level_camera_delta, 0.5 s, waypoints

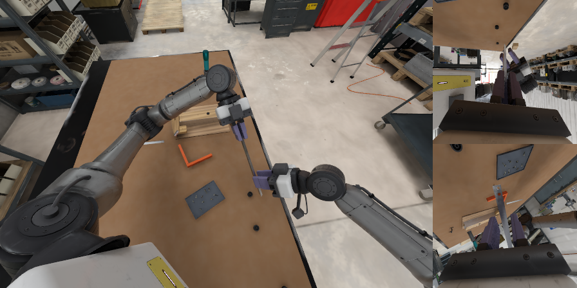R 141 465 137, -73 65 22, -58 -41 -70, 24. L 77 378 249, 35 64 -69, 93 -16 33, 7. Base. Head 40 60. Camera 667, 0 87 50, 100 0 0

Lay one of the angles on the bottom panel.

R496503501 L500500500500500500493 B500500500 E500500
